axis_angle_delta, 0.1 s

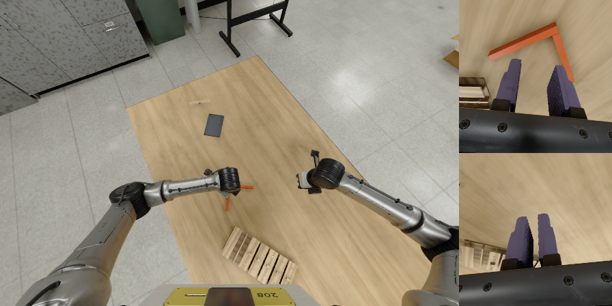R 342 -303 949, 1 0 -100, 1 -100 0, 10. L 335 1 876, -1 0 -100, 77 -64 -1, 34. Base. Head 0 69. Camera 216 0 1612, 37 0 -93, 0 -100 0

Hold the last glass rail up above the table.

right position: 0.0 0.1 0.0; rotation: 0.30 0.94 0.17 0.1
left position: 0.0 0.1 0.0; rotation: 0.55 0.78 0.32 0.1
base: 5.6 3.1 -1.9
